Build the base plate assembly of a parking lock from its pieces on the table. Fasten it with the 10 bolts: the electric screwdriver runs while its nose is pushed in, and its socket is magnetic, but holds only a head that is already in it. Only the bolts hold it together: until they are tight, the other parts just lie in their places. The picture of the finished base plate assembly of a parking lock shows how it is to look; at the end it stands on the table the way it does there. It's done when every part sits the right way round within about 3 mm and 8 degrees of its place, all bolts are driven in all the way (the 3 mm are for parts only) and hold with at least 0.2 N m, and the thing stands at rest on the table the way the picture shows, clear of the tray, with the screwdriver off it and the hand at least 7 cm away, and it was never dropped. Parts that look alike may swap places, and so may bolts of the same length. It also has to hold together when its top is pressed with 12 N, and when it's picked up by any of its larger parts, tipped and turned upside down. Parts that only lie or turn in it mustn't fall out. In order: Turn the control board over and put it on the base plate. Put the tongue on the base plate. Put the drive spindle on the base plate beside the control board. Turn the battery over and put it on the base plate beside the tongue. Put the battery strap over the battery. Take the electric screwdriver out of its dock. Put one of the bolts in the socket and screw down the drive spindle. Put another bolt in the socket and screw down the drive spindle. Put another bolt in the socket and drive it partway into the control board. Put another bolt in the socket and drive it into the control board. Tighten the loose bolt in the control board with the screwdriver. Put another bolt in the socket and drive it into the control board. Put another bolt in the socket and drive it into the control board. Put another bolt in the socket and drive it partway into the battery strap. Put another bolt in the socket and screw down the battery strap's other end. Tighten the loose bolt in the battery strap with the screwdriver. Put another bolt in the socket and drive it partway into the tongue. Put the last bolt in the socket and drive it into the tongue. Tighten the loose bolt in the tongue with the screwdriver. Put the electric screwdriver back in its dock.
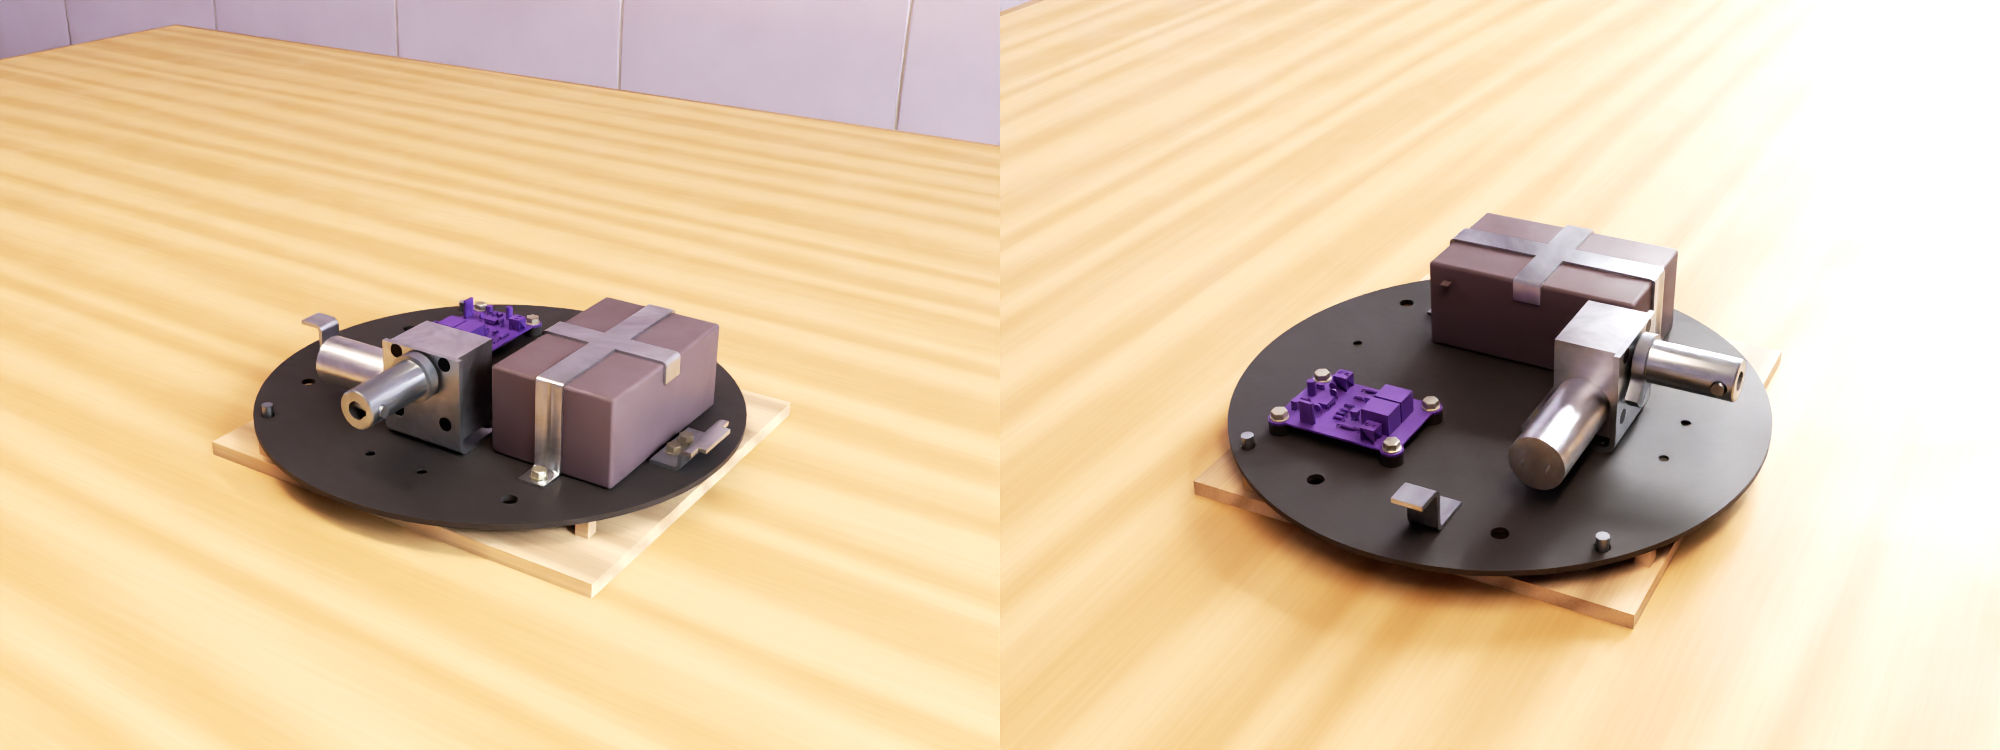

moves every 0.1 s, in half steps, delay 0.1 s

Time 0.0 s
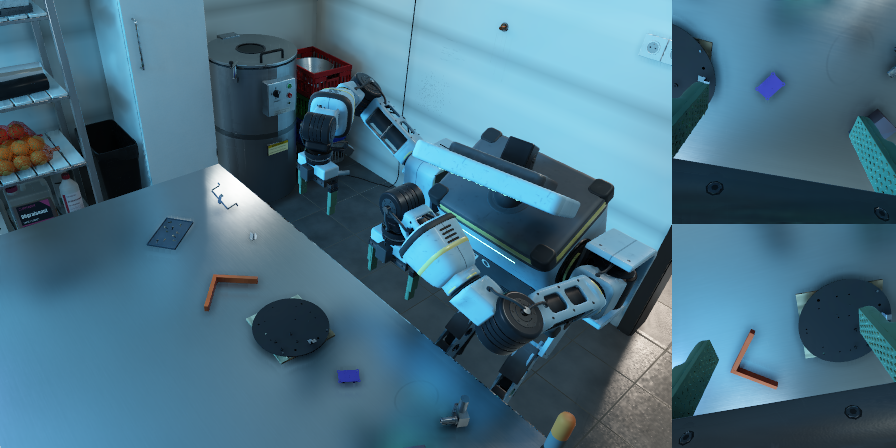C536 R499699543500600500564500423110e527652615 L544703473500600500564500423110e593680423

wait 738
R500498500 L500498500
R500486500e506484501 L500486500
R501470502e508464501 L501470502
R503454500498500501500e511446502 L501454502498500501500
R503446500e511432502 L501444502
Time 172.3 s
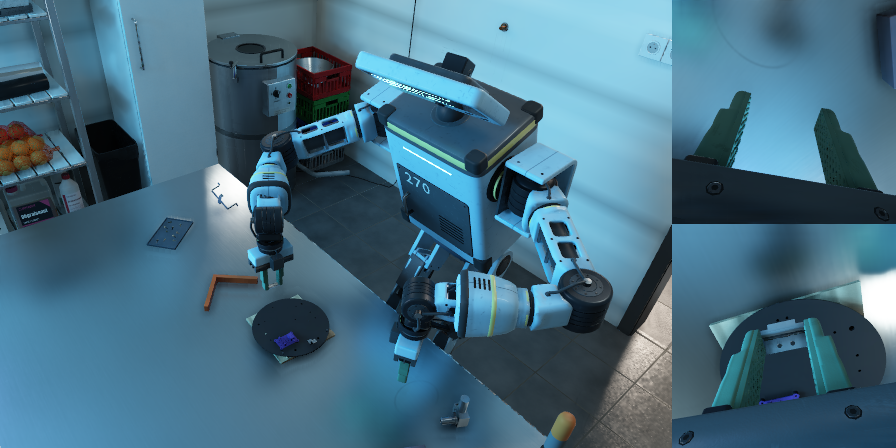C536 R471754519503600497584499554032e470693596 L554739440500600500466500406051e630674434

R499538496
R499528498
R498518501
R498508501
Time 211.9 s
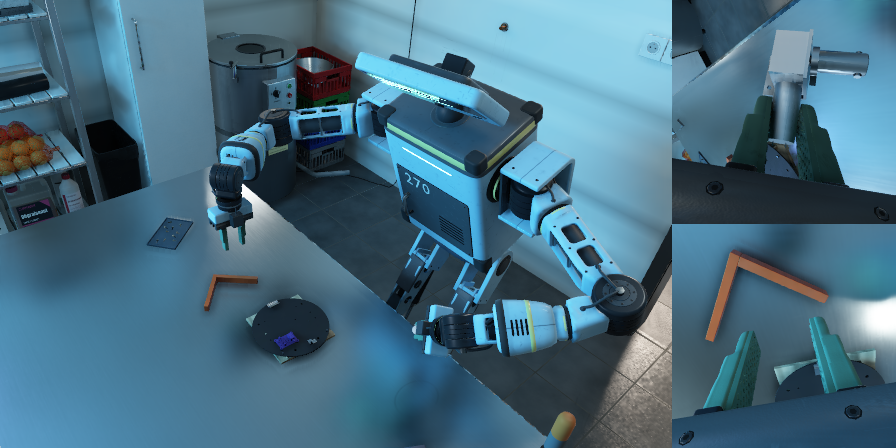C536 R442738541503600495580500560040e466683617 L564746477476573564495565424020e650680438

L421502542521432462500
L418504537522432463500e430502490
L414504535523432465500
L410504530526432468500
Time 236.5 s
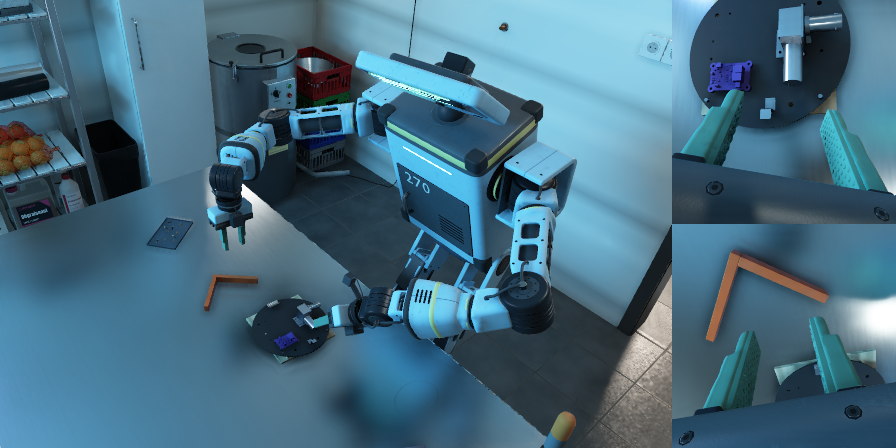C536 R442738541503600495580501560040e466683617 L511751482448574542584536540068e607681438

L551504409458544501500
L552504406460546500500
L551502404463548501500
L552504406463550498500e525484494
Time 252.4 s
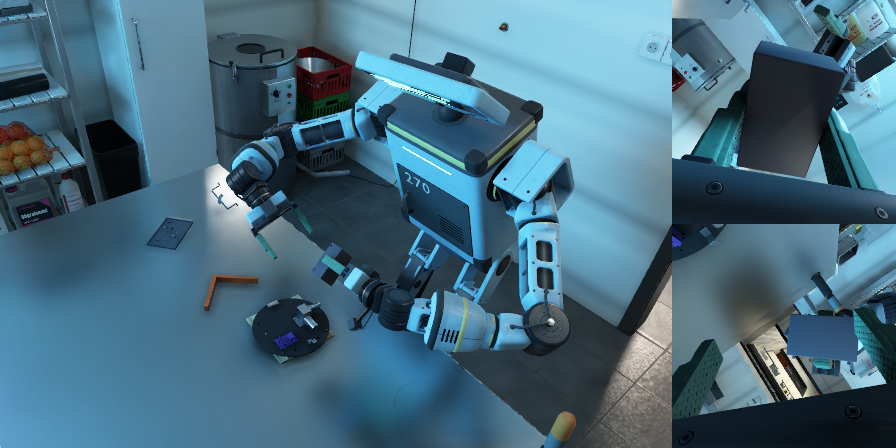C536 R486713514563553444577462551103e470698619 L510710494436511576447422466053e621707444

R549468468483504468500 L494490515498502514500
R530480480490502480500 L500498503501500504500
R513490490494500492500 L501500502
R505498496498500497500
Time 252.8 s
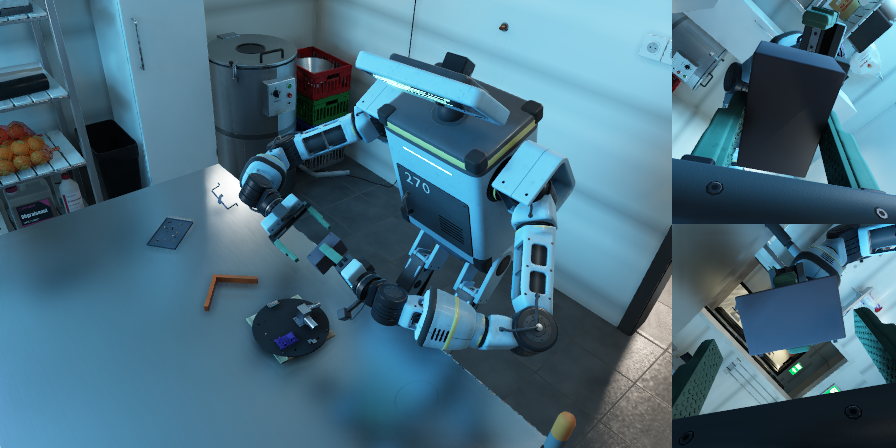C536 R499704506573525436566450556103e473705616 L507706500436500577461414468053e619712447

hold
hold
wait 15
R506500495
R516504491
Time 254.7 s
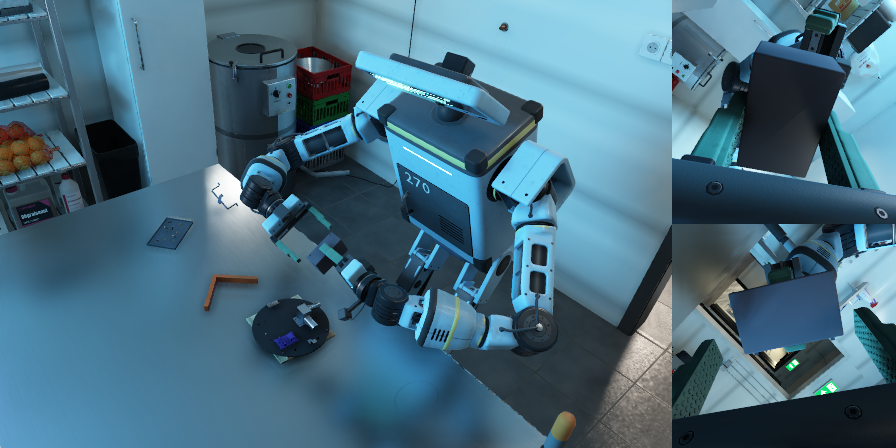C536 R500704505573523435566449556103e473705615 L507706500436500577461414468053e619712447

R527506482500502500500
R533510478
R532508479
R527506482e499500486
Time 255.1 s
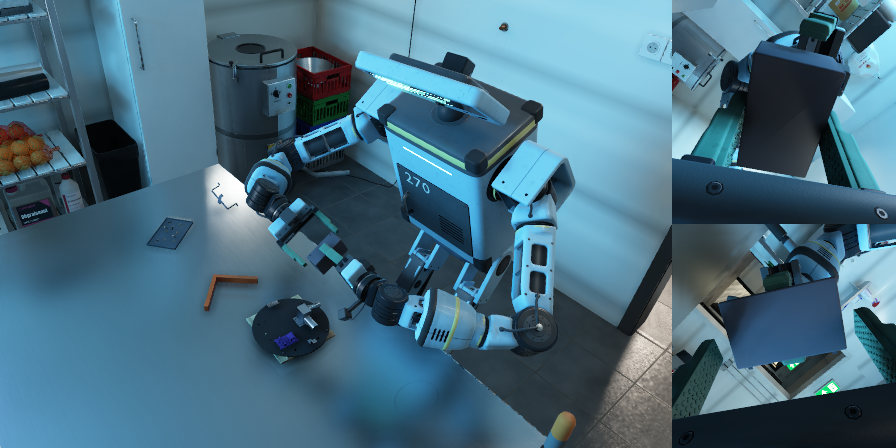C536 R505705502572523435566450555103e474707613 L507706500436500577461414468053e619712447

R518504487
R510502493
hold
hold
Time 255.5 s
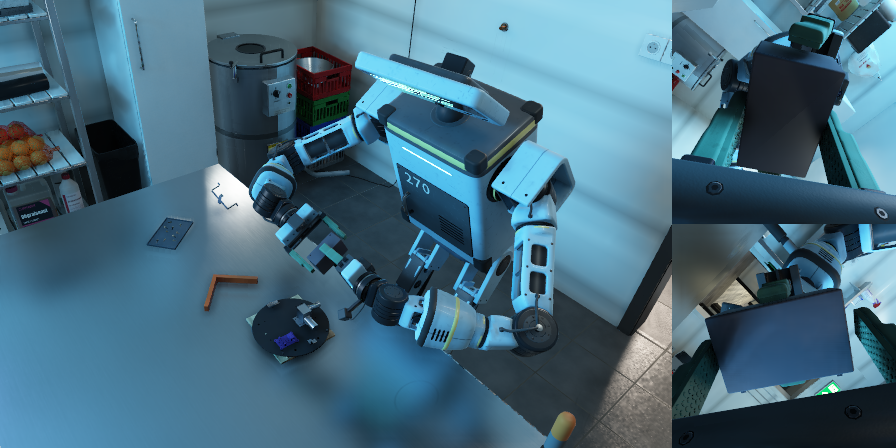C536 R509706499572523435566449555103e474707610 L507706500436500577461414468053e619712447

R500500500500500500460
R500500500500500500460
R500500500500500500460
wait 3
R503500500500500500460
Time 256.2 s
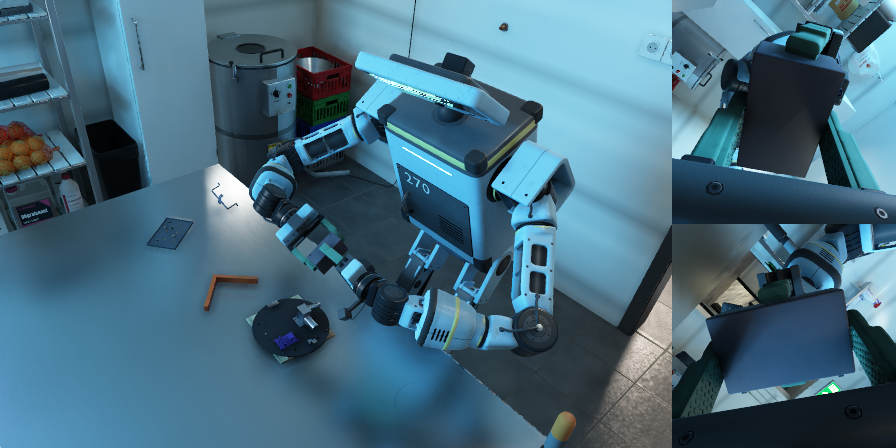C536 R509706499572523435566449555088e474707610 L507706500436500577461414468053e619712447

R503500500500500500490
R501500502500500500490 L499500498
R501500502500500500490
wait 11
L499500498500500500516
hold
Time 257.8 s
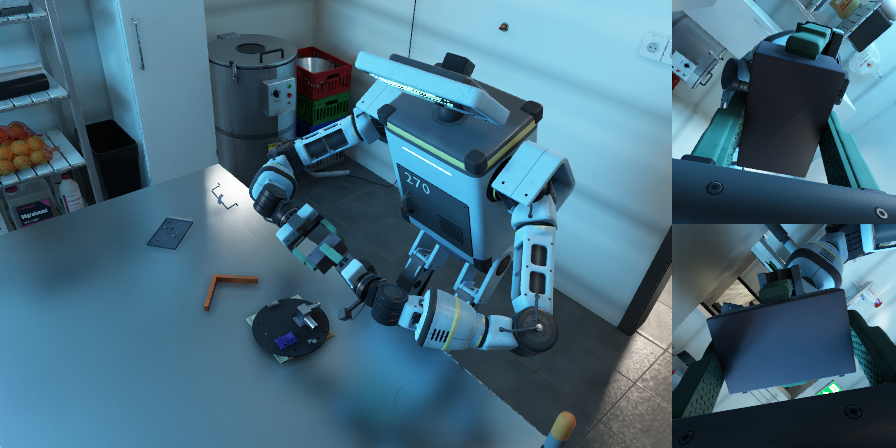C536 R509707499572523434567450555087e474707610 L508706500436500577461414468053e619712447

hold
L500500500
R499498498 L502500499
L507500490
L517500480
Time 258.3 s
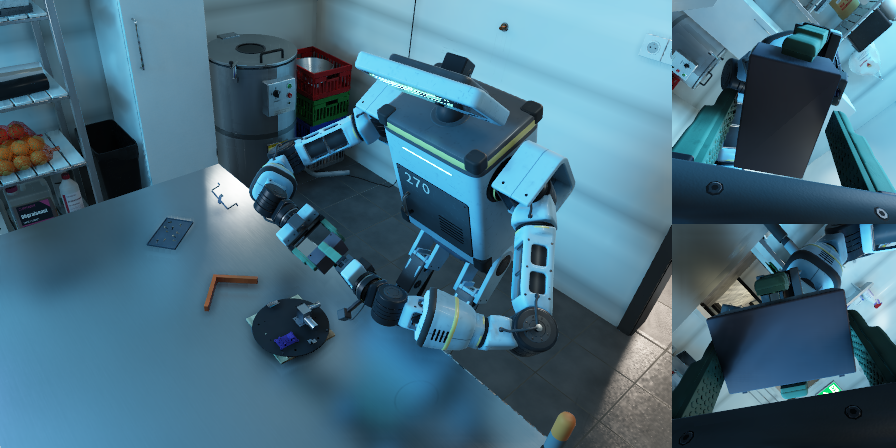C536 R509707499572523435566450555087e474707610 L507706500436500577461414468069e619712447

L531498464e534506502
L542498453
L539500458
L526500471
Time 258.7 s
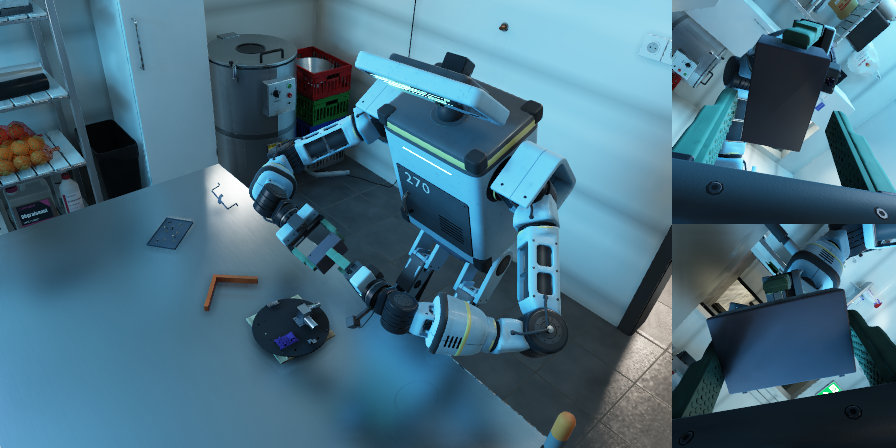C536 R509707499572523435566450555087e474707610 L512706494436500577461414468069e626713447

L512498486
L504500495500500500500
hold
hold
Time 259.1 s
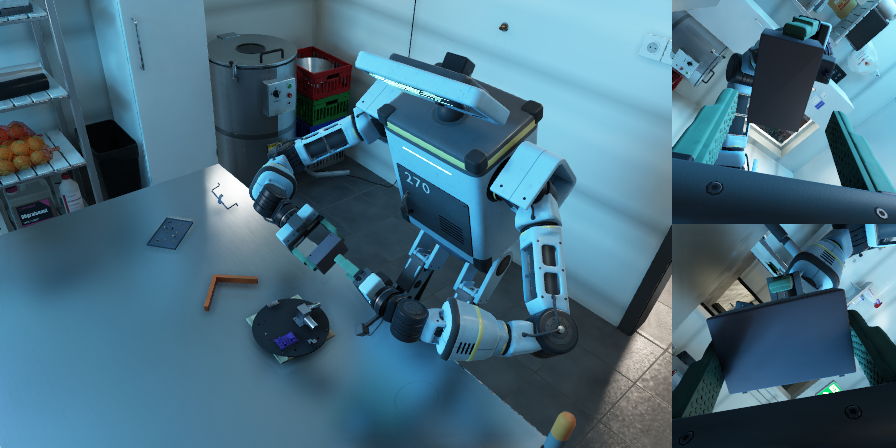C536 R509707499572523435566450555087e474707610 L517706489436500577461414468069e629712447

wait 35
R498502501502500503500 L502502499499500496500
R496510501504498509500 L506508491499498488500
R488520501510496517500 L514514482498496477500
R480536503519496528500 L521524472498496461500
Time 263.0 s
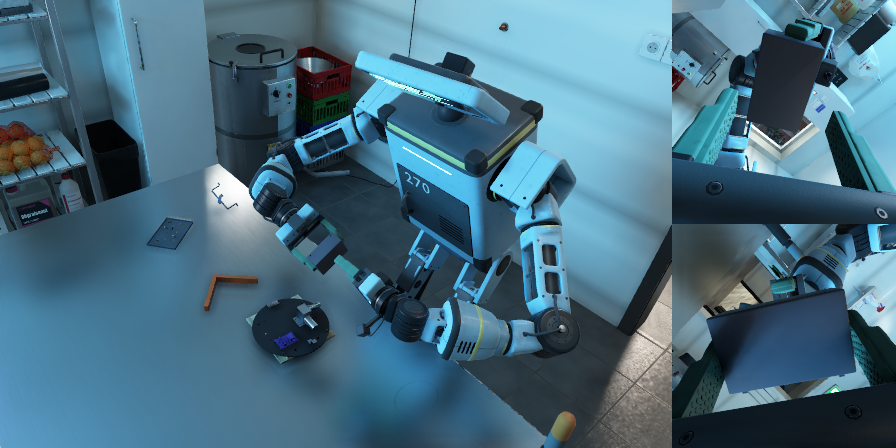C536 R509708499571527435568451555087e473706610 L517707488436503577458415468069e630711446

R472548506525494539500 L527530462495494446500
R464558509529492546500 L535538453493488435500
R460558510532490549500 L540540450494484432500
R457560510534490552500e487444460 L543540447491480432500e516428478
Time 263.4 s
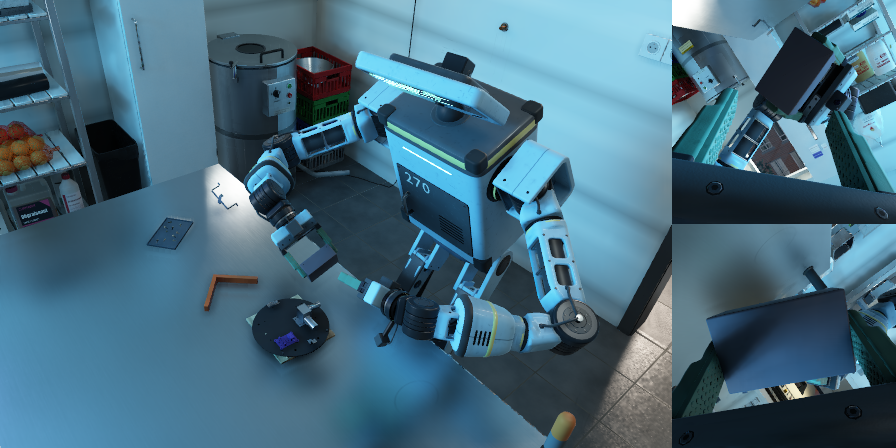C536 R504716500565551444576459551087e470697606 L522712481437525574435431468069e635698440

R458558511534490552500 L542538446489474433500
R458556514535488549500 L541538444488470434500
R456556515536486548500 L542538446487466437500
R458552514536486548500 L543536445484462439500
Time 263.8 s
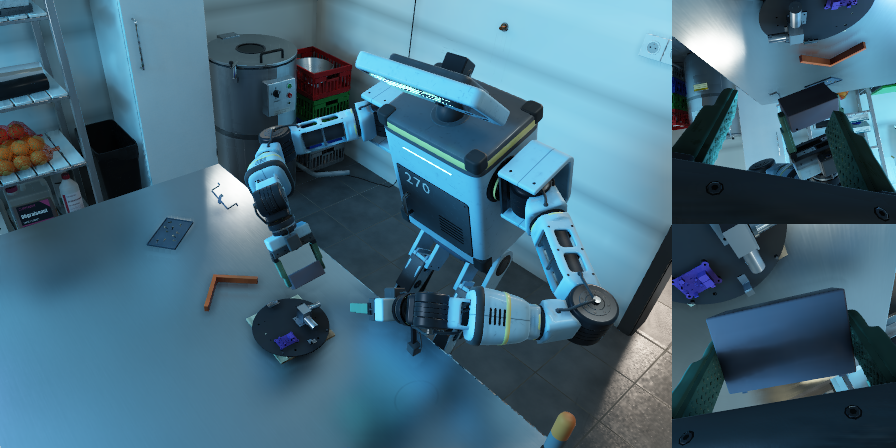C536 R495729502543583466584477549087e469687596 L531721470447560561415468458069e637685436

R458552514538486547500 L547536442483460440500
R456550515539486545500e521474432 L545536443481458444500e489468496
R458550514537486542500 L543536445477454450500
R461548512533488538500 L545532443472452453500
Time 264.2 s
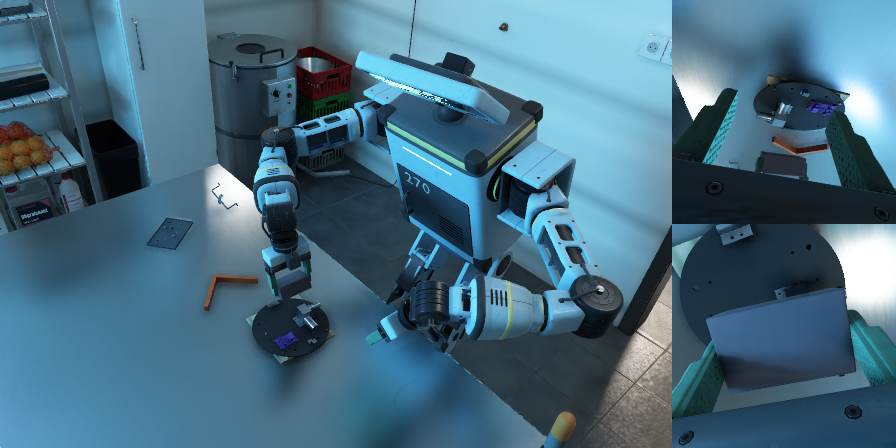C536 R486741505513599495584492554087e472681583 L541729457466586539423499436069e636678435

R470548510527490530500 L545530446472452456500
R482542506516494518500 L537524452472456463500
R492536503509496508500 L528520461477466472500
R498526501 L520514473484476482500
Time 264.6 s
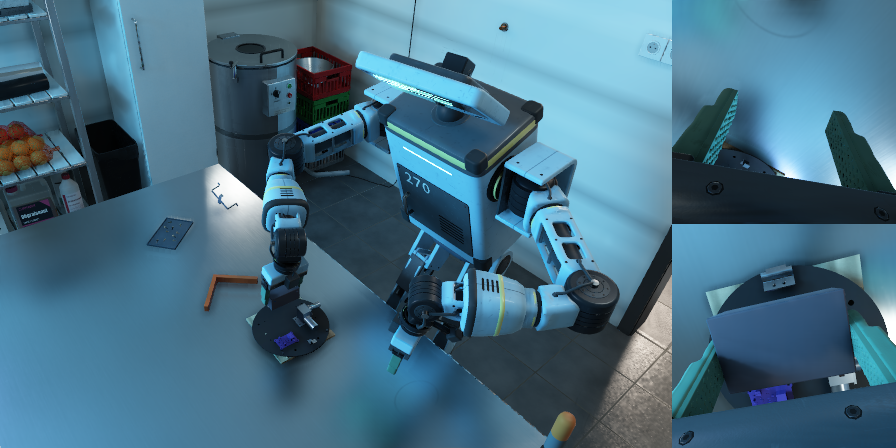C536 R477753508486597519580500560087e477682572 L551736444491599509455504411069e633675435

R503514500 L511508484492486489500
hold
L502500499
R500500500
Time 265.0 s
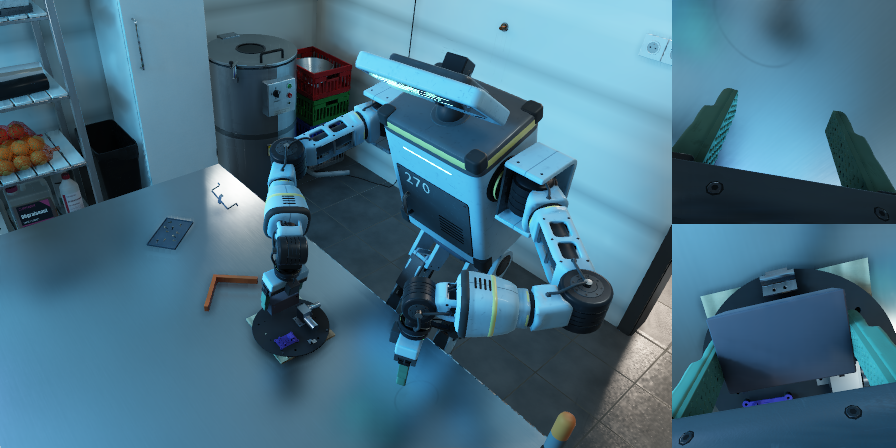C536 R477756508485597520580500560087e478684571 L554738440500600501466501406069e631675434

hold
hold
hold
R500498500
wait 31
R500504500
R502510499
R502520499498500501500
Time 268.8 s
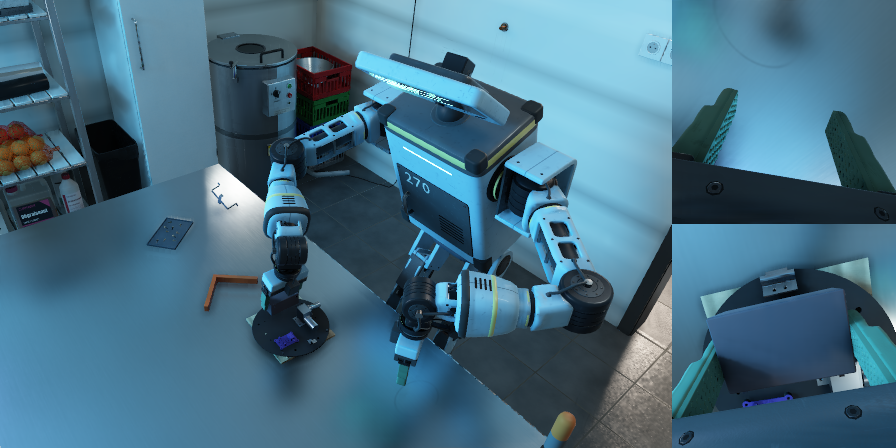C536 R477757508485597520580500560087e478685571 L554738440500600501466501406069e631675435

R502530499
R503530500
R502522499
R500512500
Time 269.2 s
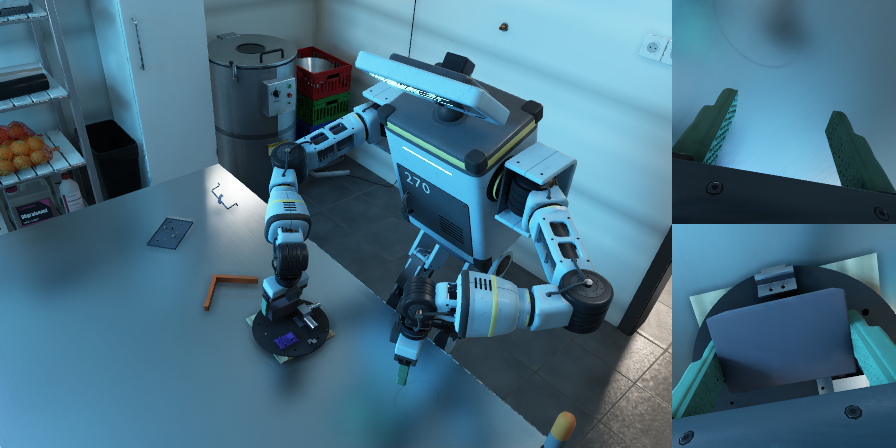C536 R478763508484597519580501560087e479688571 L554738440500600501466501406069e631675435

hold
hold
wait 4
R500502500
R500504500e500496497
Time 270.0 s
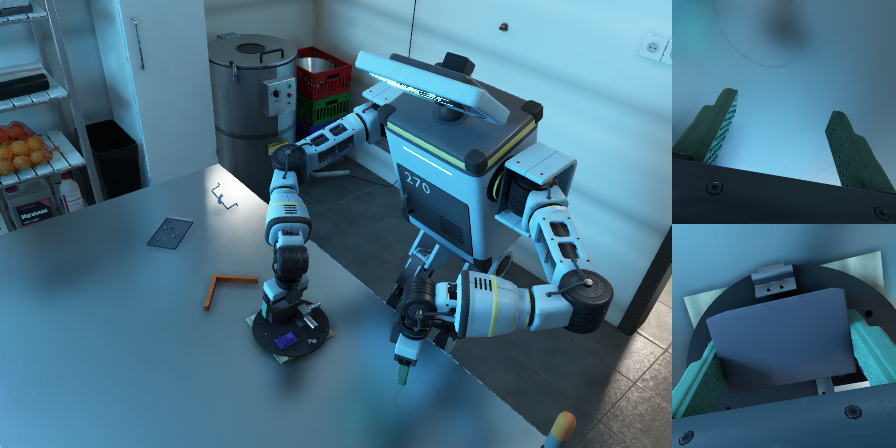C536 R478764508484597519580501560087e480689571 L554738440500600501466501406069e631675435

R500508500
R500506500
R501508502
R500508500
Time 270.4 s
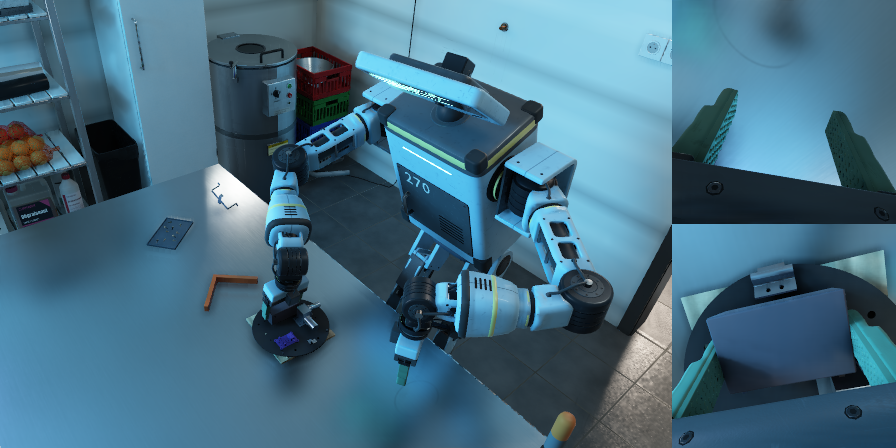C536 R478766508484597519580501560087e480689570 L554738440500600501466501406069e631675435

hold
hold
hold
hold
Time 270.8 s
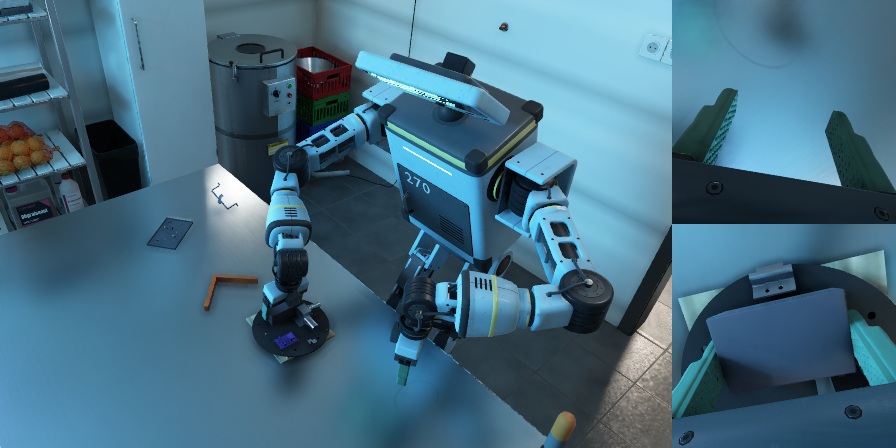C536 R478766508484597520580500560087e481689570 L554738440500600501466501406069e631675434

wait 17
R500506500498500501514
R500506500498500501508
R500504500
hold
R500498500
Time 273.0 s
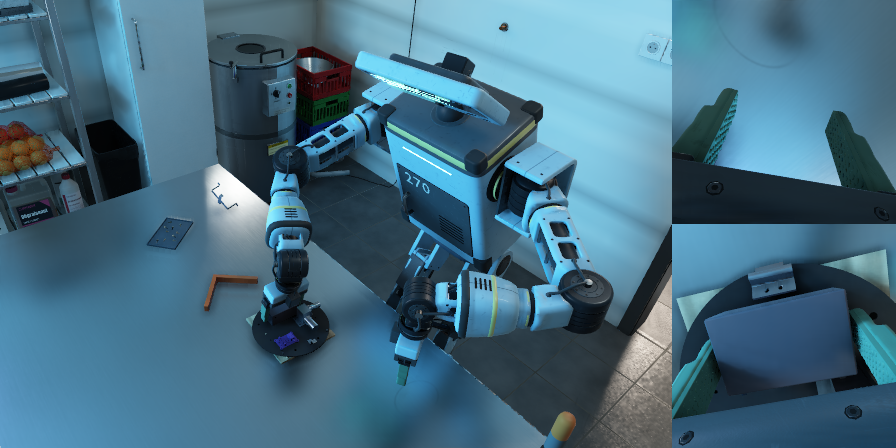C536 R478767508484597520580501560095e480689570 L554738440500600501466501406069e631675434

R502492499
R503484498
R503468498
R505452496
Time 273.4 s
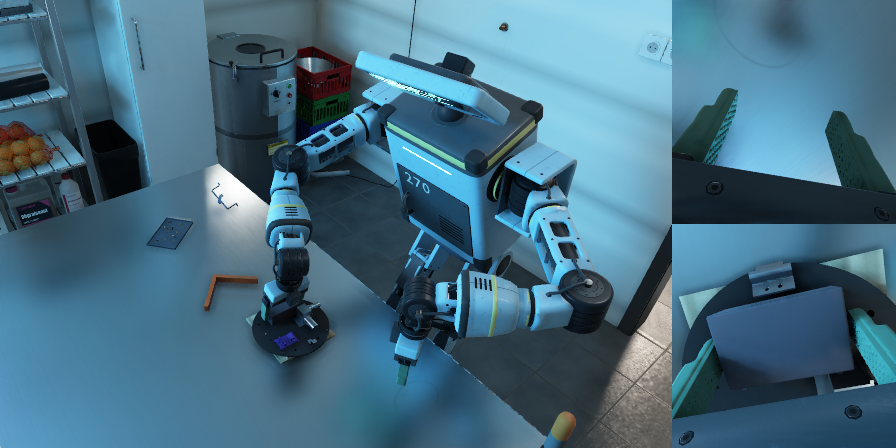C536 R478765508484597520580501560095e480689570 L554738440500600501466501406069e631675434

R506438495
R509432496
R506444495e493466500
R504462495
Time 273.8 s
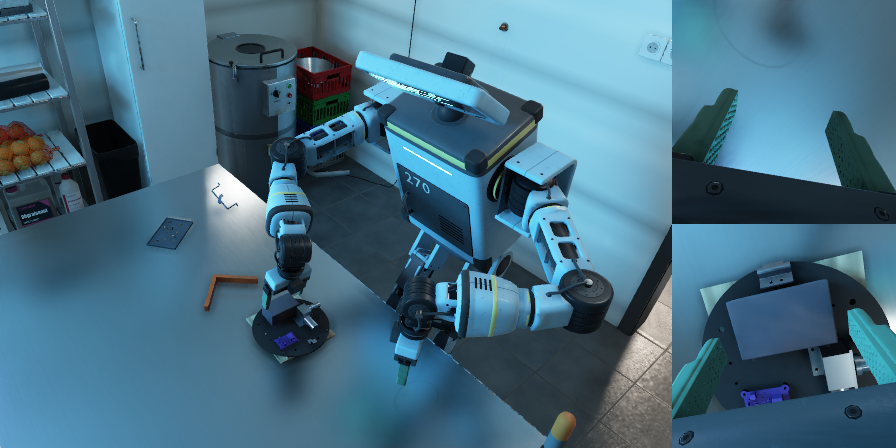C536 R479753507484597519580501560095e478683571 L554738440500600501466501406069e631675434

R502482499
R502494499
hold
hold
hold
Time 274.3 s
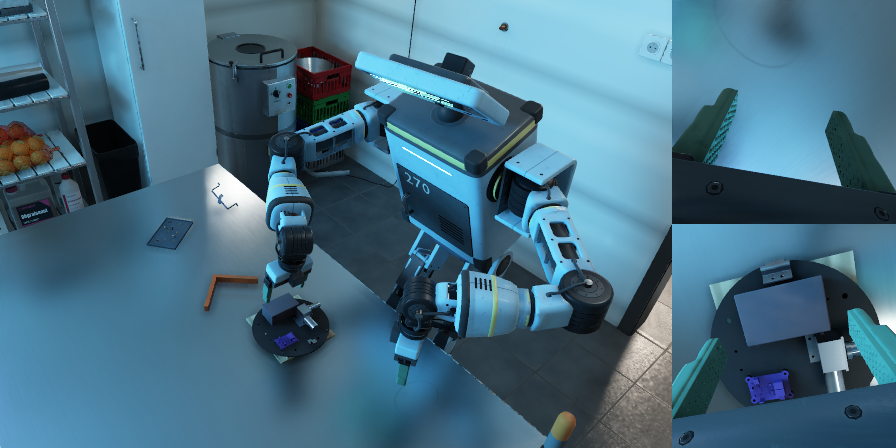C536 R480747506484597519580501560095e478679570 L554738440500600501466501406069e631675434

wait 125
B500496500
B500489500
B500482500
L496498505499500498500 B500477500
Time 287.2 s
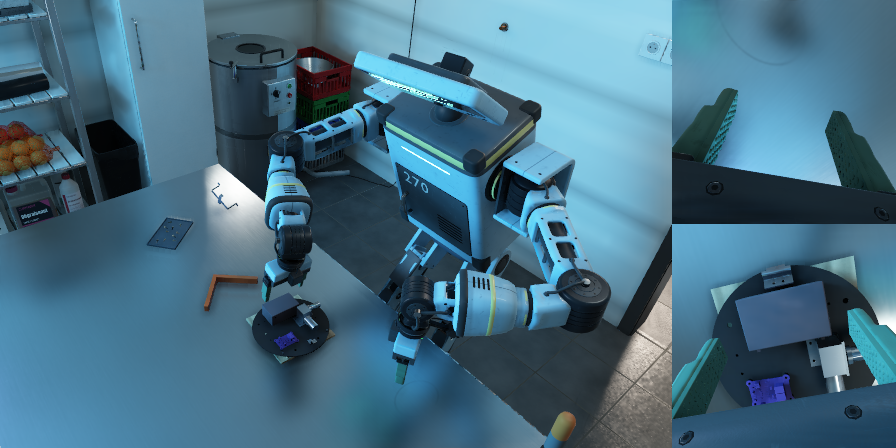C536 R478747508484597520580501561095e477679572 L552739442500600501466501406069e629675436

B500472501
B500468501
B501466501
B501466500
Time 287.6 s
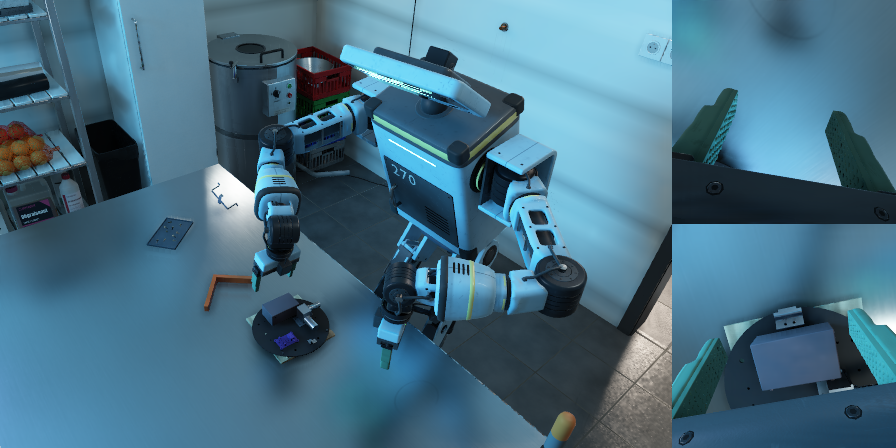C536 R470748518484597520580501561095e469679581 L544738452500600501466501406069e622675445

B500468500
B500471500
B500475501
B500480501
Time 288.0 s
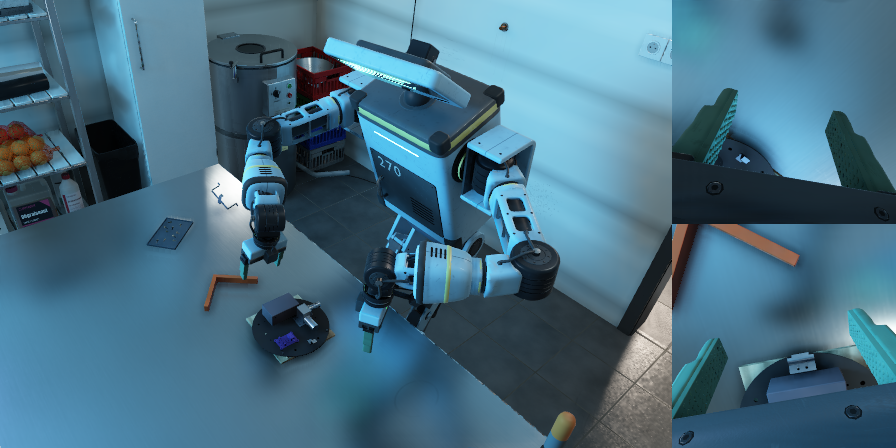C536 R461748528484597519579501561095e460679591 L535738462500600500466501406069e613675456

B500486500
B500493500
hold
hold
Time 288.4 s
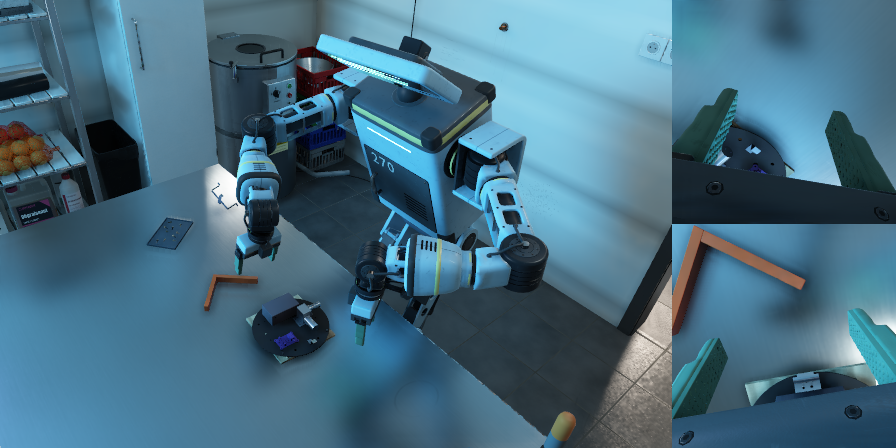C536 R458748532484597519579501561095e456679596 L532738467501600500466500406069e609675461

hold
hold
hold
hold
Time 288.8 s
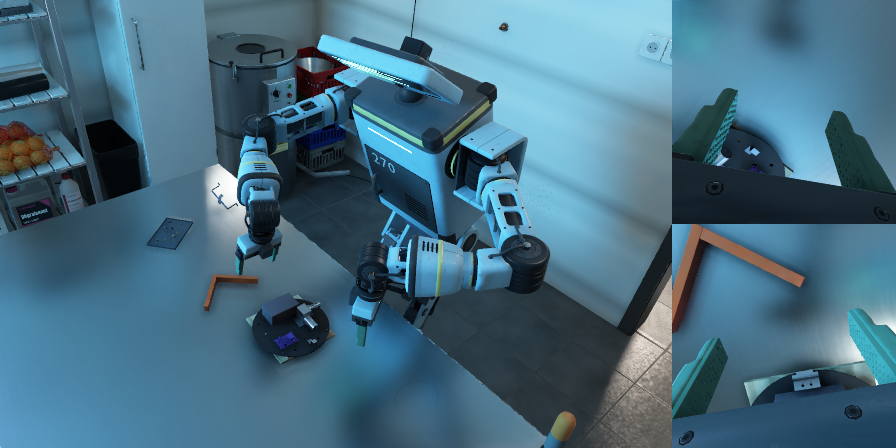C536 R458748532484597519579501561095e456679596 L533738466500600501466501406069e609675461

hold
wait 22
R500500503500502500500
R495502514500512503500
R490504530498524507460
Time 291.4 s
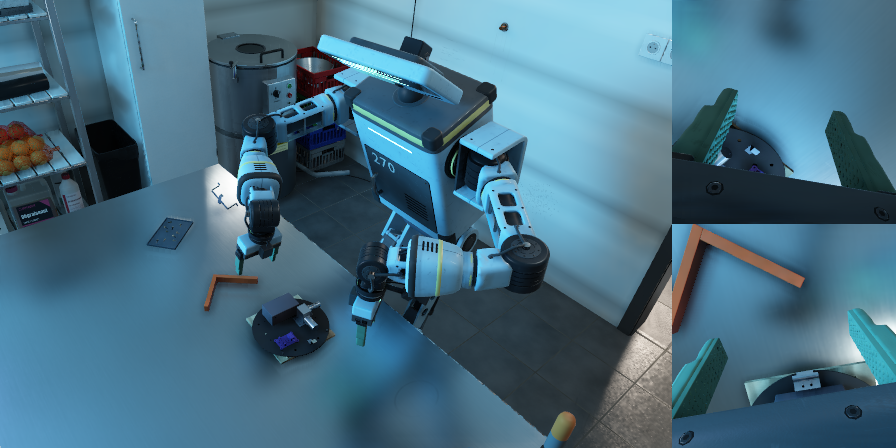C536 R458748532484597519579501561095e456679596 L532738466500600501466501406069e609675461

R480506553497542512460
R473508573495560516460
R465508587493572520460
R460506593491578522460e469500578
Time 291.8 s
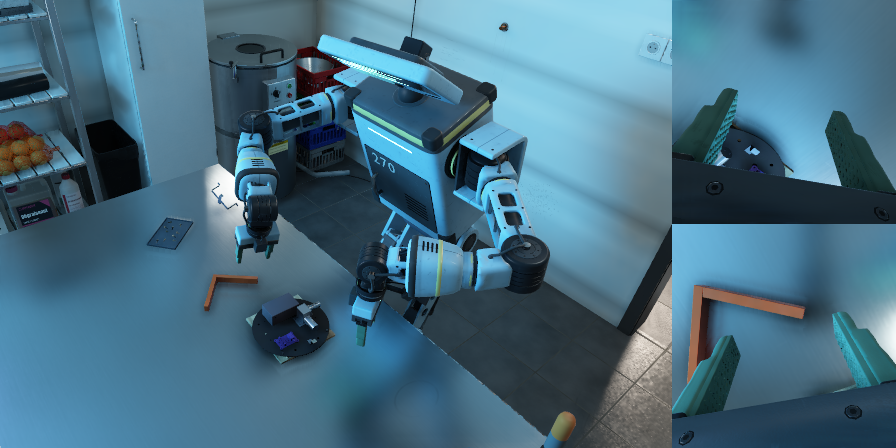C536 R454749543482596522594510534066e451680605 L532738466500600501466501406069e609675461

R459506596491580524465
R461508595490580527500
R462512596490580527500
R462508599490580527500e485502584
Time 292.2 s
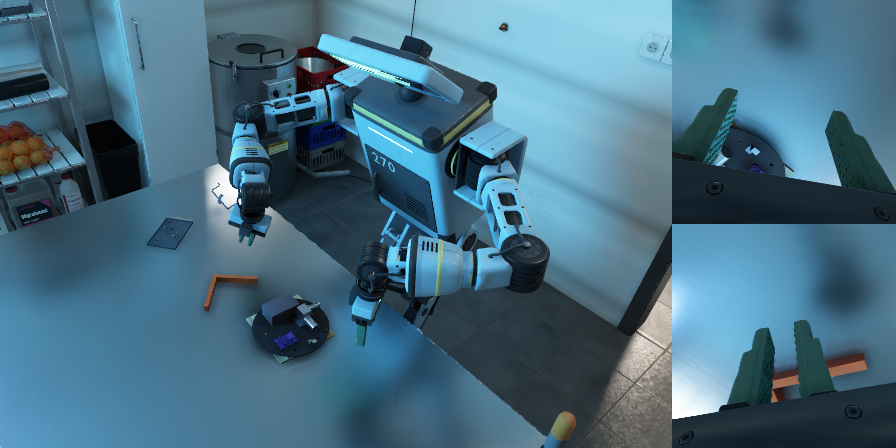C536 R446750563479594527593528475018e445681622 L532738466500600501466501406069e609675461

R462506599489580528500
R462506599488580531500
R463506598488578531500
R462508599487576532500e504498582
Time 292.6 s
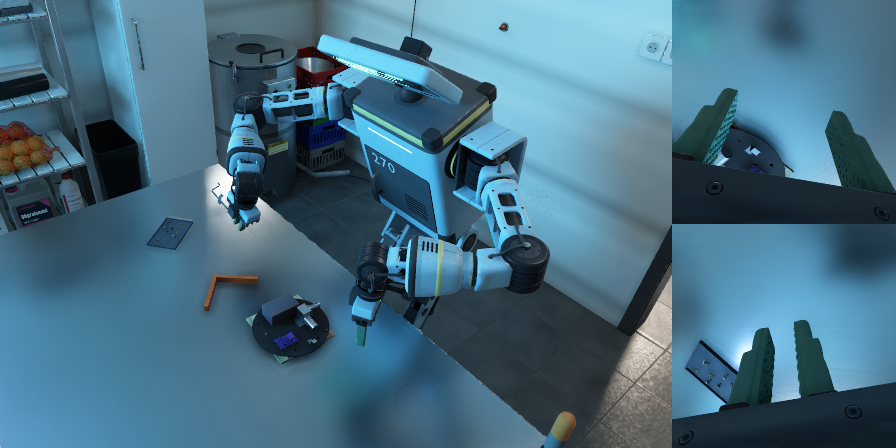C536 R438752585477592532554540426018e443682641 L532738466500600500466501406069e609675461

R461510597487576535500
R461510597487576535500
R462508599487576535500
R462510599487574535500
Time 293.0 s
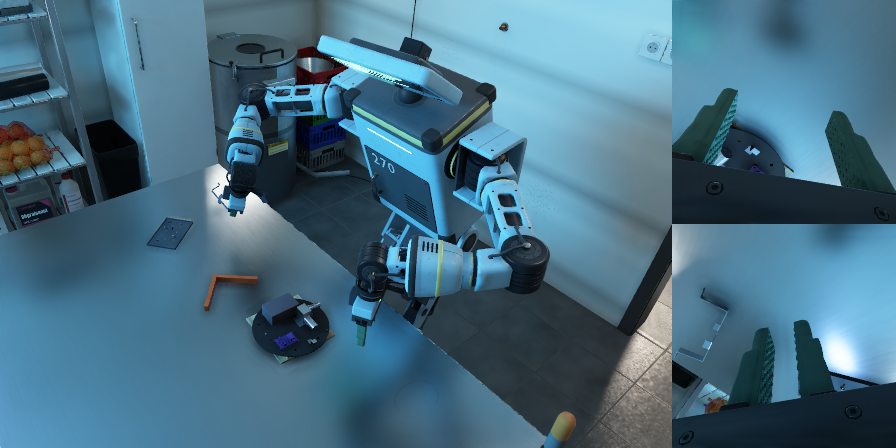C536 R429754606474589538494538407018e445682659 L532738466500600500466501406069e609675461

R465510587485566534500
R473506570487554530500e518490547
R482502549493538520500
R489500528497522512500
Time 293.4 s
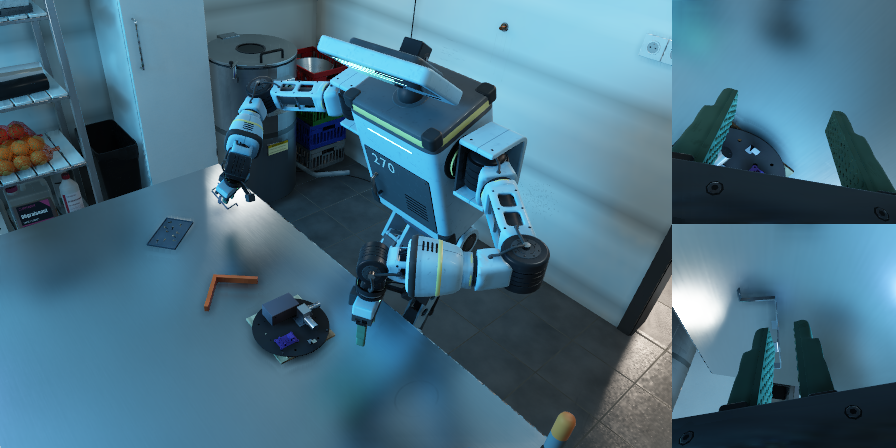C536 R423756624473587542447523418018e450681673 L532738466500600501466501406069e609675461

R497502512499510506500
hold
hold
R500500500
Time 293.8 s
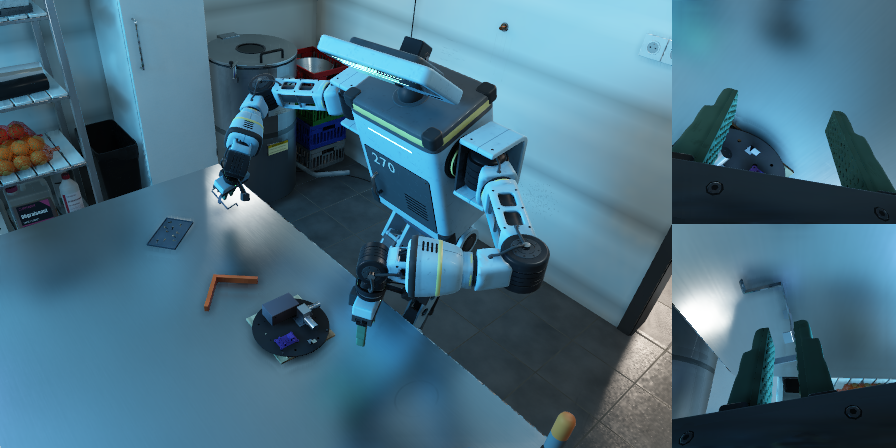C536 R421756629472585544434516427018e451681675 L532738466500600501466501406069e609675461

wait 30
R500502500
R497510502
R494520505
R490530507
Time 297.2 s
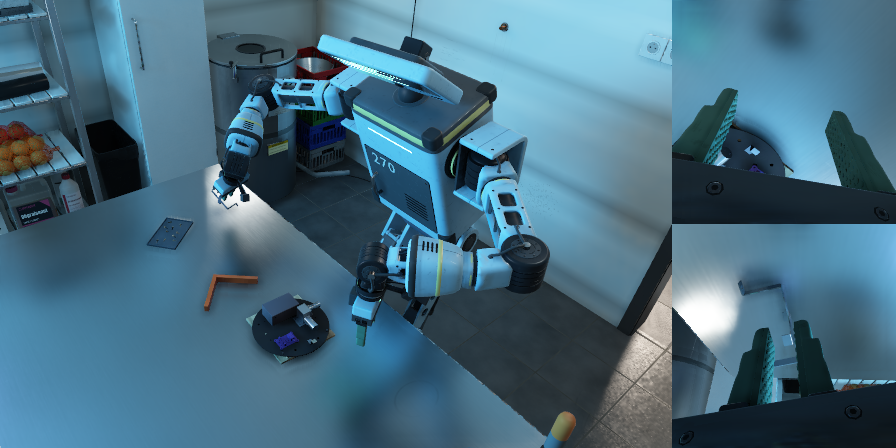C536 R420757630472585544434516427018e451681675 L532738466500600501466501406069e609675461

R488536511
R490534513
R492528513
R492524513
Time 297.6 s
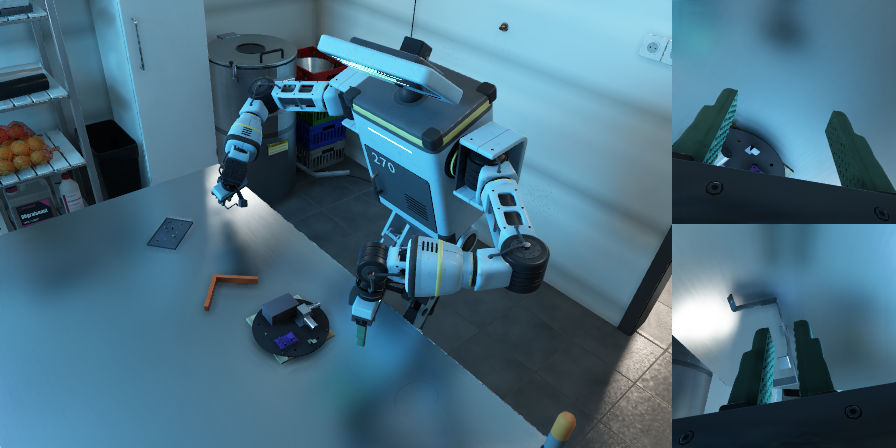C536 R418765632472585544434516427018e451683675 L532738466500600501466501406069e609675461

R494522512
R494522512
R494520509
R495514506
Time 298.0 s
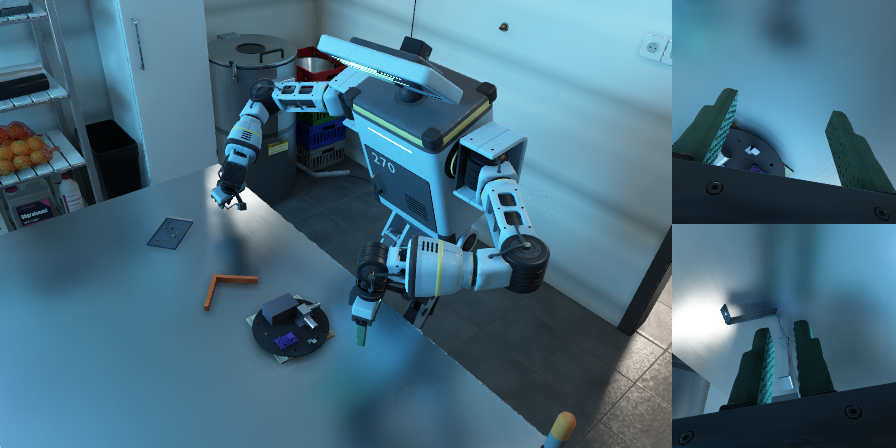C536 R417769634472585544434516427018e451685675 L532738466500600501466501406069e609675461

R496510505
hold
hold
R500500500500500500494
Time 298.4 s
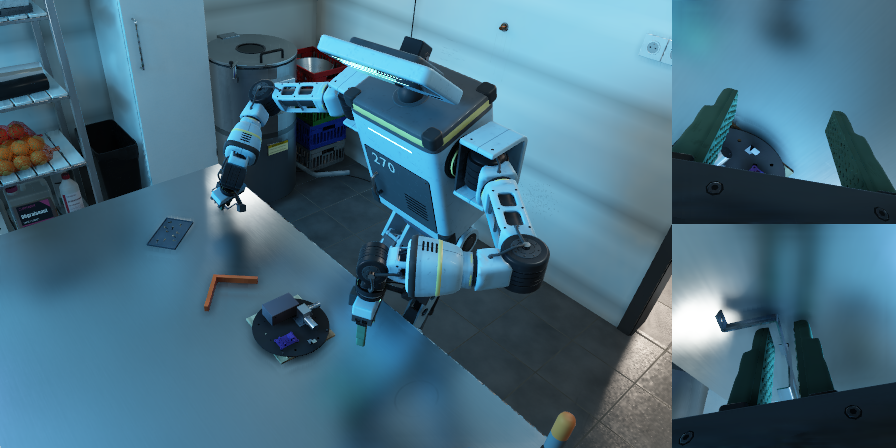C536 R416771635472585544434516427018e452686675 L532738466500600501466501406069e609675461

hold
R500500500500500500496
hold
R500500500500500500497
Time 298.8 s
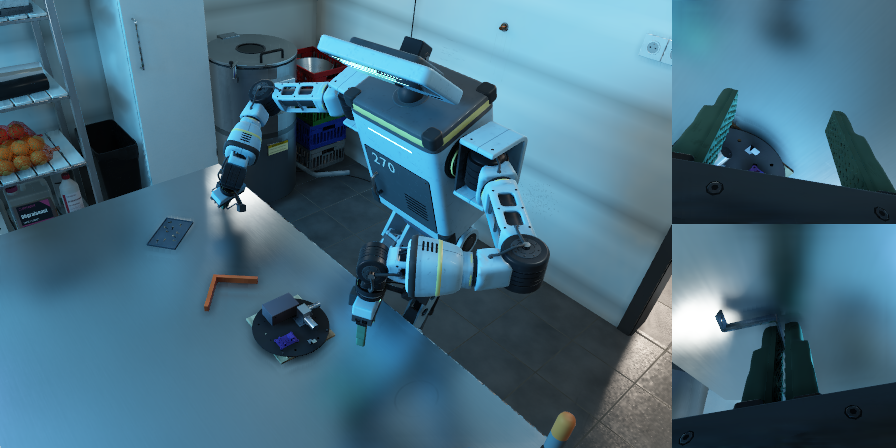C536 R416771635472585544434516427005e452686675 L532738466500600501466501406069e609675461

hold
hold
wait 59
R500498500
R500494500
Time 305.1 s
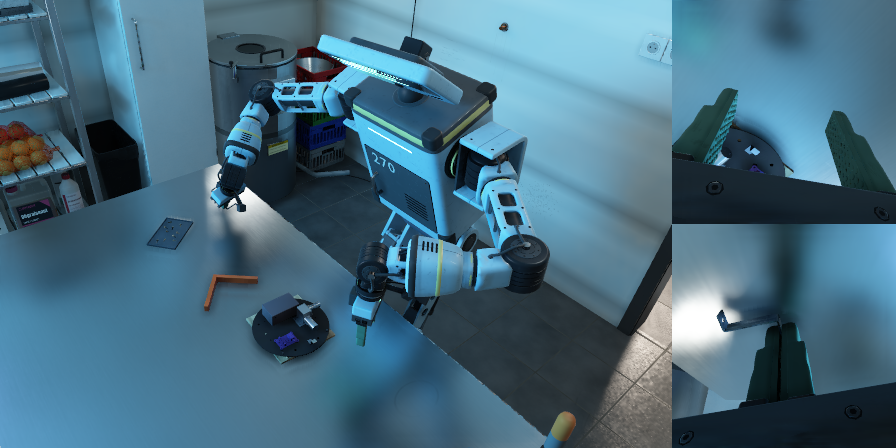C536 R416771635472585544434516427000e452686675 L532738466500600501466501406069e609675461

R500486500
R500472500
R502458499499498498500
R502444496
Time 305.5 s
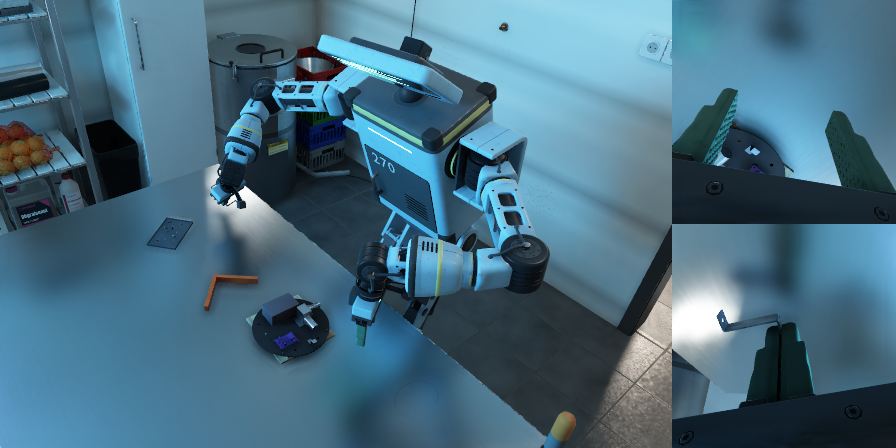C536 R416768636472585544434516427000e452684676 L532738466500600501466501406069e609675461

R506436488496498498500e502472516
R517440472491494494500
R527448457487488490500
R540456440482484486500
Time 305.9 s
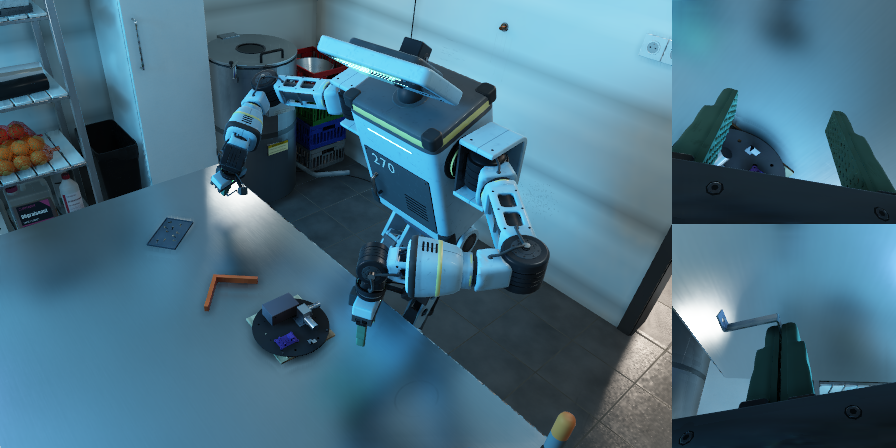C536 R419754631473589538438514423000e453679680 L532738466500600501466501406069e609675461

R550464427477482482500
R554466419476478481500
R555466416474478482500
R555466416472478483500e492488486
